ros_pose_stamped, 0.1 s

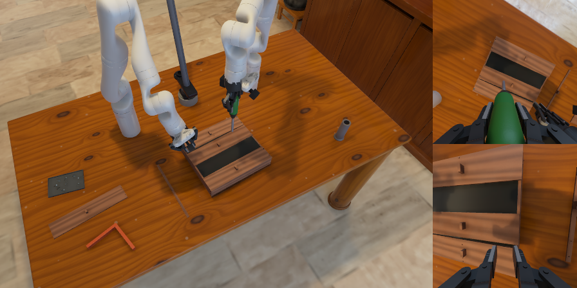R 355 -147 887, 2 28 -96, 11 -96 -27, 26. L 381 41 1074, 1 -1 -100, 50 -87 1, 39. Camera 1078 -391 1966, -51 27 -82, 45 89 1
right_pose: {position: {x: 0.3552, y: -0.1467, z: 0.8868}, orientation: {x: -0.989, y: -0.051, z: -0.019, w: 0.139}}
right_gripper: {position: 0.0262}
left_pose: {position: {x: 0.3807, y: 0.0413, z: 1.0739}, orientation: {x: 0.966, y: 0.259, z: 0.005, w: 0.005}}
left_gripper: {position: 0.0387}

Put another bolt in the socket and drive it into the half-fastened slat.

right_pose: {position: {x: 0.3737, y: -0.1780, z: 0.8850}, orientation: {x: -0.988, y: 0.091, z: -0.006, w: 0.123}}
right_gripper: {position: 0.0191}
left_pose: {position: {x: 0.3807, y: 0.0413, z: 1.0750}, orientation: {x: 0.966, y: 0.259, z: 0.005, w: 0.005}}
left_gripper: {position: 0.0000}
